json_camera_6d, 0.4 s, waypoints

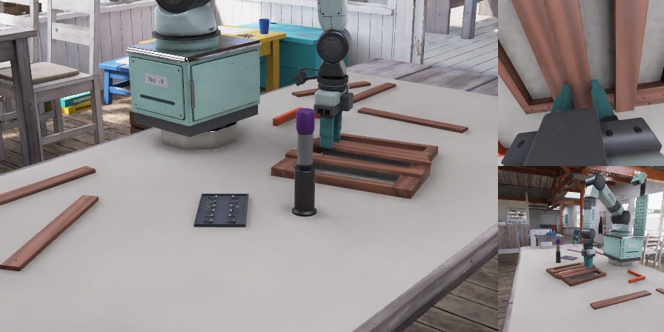R 187 -60 1728, 0 93 36, -46 32 -83, 34. Camera 583, -1 -94 -34
{"arm": {"position": [0.187, -0.060, 1.728], "rotation": [0.888, 0.166, -0.428, -0.459, 0.319, -0.829], "gripper": 0.034}}

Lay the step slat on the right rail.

{"arm": {"position": [0.187, -0.059, 1.728], "rotation": [0.888, 0.165, -0.428, -0.459, 0.319, -0.829], "gripper": 0.049}}
